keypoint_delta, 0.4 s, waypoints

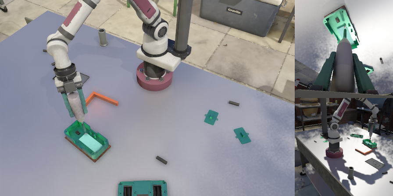R -249 756 568, 12 94 -33, 94 0 33, 37. Camera 936, -1 77 64, 100 1 0

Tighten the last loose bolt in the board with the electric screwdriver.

R501506500507500503489500497
